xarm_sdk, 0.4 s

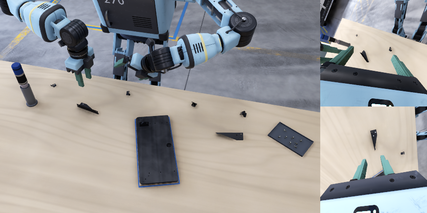R 480 -53 189, -1 -1 -100, -98 18 1, 40. L 387 97 185, -30 -71 -64, -30 71 -64, 110. Base. Camera 1267 424 959, -67 -15 -72, -23 97 1
right.set_servo_cartesian([479.5, -52.8, 189.3, 179.5, -0.6, -100.6])
right.set_gripper_position(308)
left.set_servo_cartesian([386.9, 97.2, 184.6, -135.0, -25.1, 179.9])
left.set_gripper_position(850)
base.move(0.0, 0.0, 0.0)

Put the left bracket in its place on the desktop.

right.set_servo_cartesian([478.6, -51.9, 108.5, 179.6, -0.5, -100.6])
left.set_servo_cartesian([386.9, 97.5, 184.2, -135.0, -25.1, 179.9])
